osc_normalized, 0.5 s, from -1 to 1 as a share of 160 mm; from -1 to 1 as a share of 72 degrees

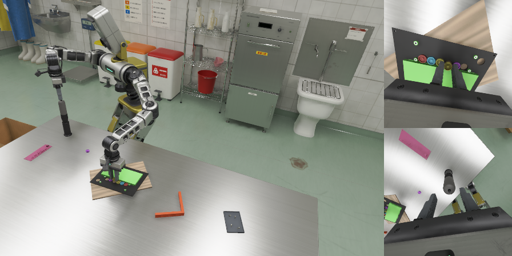R 441 8 273, 0 0 -100, -28 -96 0, 56. L 437 561 39, 0 0 -100, 46 -89 0, 19. Base. Camera 902 1476 986, -62 -57 -53, -71 70 9

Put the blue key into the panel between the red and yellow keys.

[0.000, 0.000, 0.000, 0.000, 0.000, 0.000, -0.02, 0.006, 0.001, -0.049, 0.000, 0.000, 0.000, 0.84, 0.000, 0.000, 0.000]
